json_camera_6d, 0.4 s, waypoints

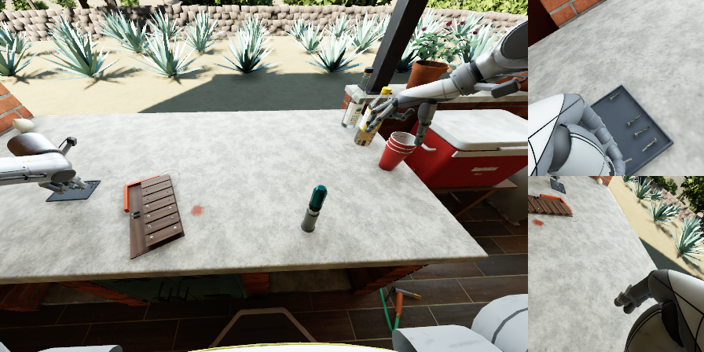R 357 -115 485, 0 70 72, -79 -44 42, 104, tips 9 -10 133, 26 112 135, 7 112 136, -11 43 71. L -687 48 664, 17 58 80, 99 -10 -14, 0, tips 19 -44 122, 20 -57 123, 7 -47 74, -11 -45 66. Base. Camera 550, 0 -69 -72
{"right": {"position": [0.357, -0.115, 0.485], "rotation": [-0.609, 0.569, -0.552, -0.793, -0.437, 0.425], "gripper": 0.104, "thumb": [0.009, -0.010, 0.133], "index": [0.026, 0.112, 0.135], "middle": [0.007, 0.112, 0.136], "ring": [-0.011, 0.043, 0.071]}, "left": {"position": [-0.687, 0.048, 0.664], "rotation": [-0.004, -0.810, 0.586, 0.985, -0.104, -0.136], "gripper": 0.000, "thumb": [0.019, -0.044, 0.122], "index": [0.020, -0.057, 0.123], "middle": [0.007, -0.047, 0.074], "ring": [-0.011, -0.045, 0.066]}, "base": [0.000, 0.000, 0.000]}

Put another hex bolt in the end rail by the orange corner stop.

{"right": {"position": [0.357, -0.115, 0.486], "rotation": [-0.610, 0.569, -0.552, -0.793, -0.437, 0.425], "gripper": 0.103, "thumb": [0.009, -0.010, 0.134], "index": [0.026, 0.112, 0.135], "middle": [0.007, 0.112, 0.136], "ring": [-0.011, 0.043, 0.070]}, "left": {"position": [-0.645, 0.030, 0.653], "rotation": [0.265, -0.743, 0.615, 0.962, 0.154, -0.227], "gripper": 0.000, "thumb": [0.018, -0.046, 0.121], "index": [0.020, -0.055, 0.122], "middle": [0.006, -0.048, 0.076], "ring": [-0.011, -0.044, 0.066]}, "base": [0.000, 0.000, 0.000]}
